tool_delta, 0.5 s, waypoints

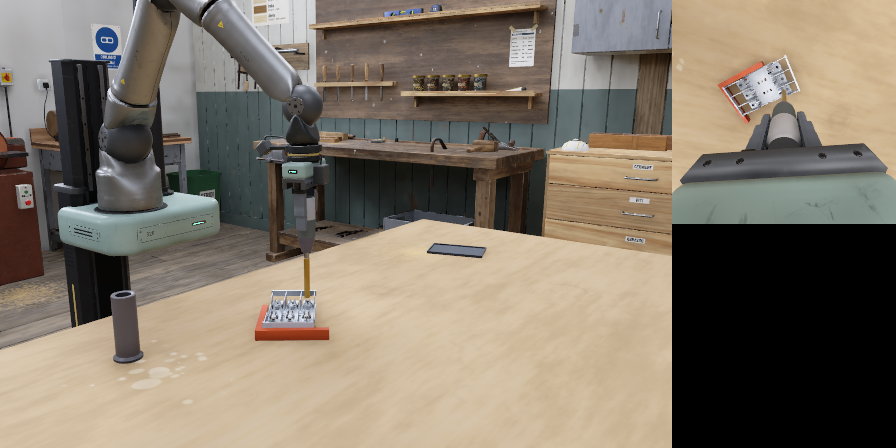R -59 248 1137, 2 100 0, 33 0 94, 36. Base. Camera 430, 0 22 98, 100 0 0

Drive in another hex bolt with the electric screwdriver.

R500503499500500500464 B500500500
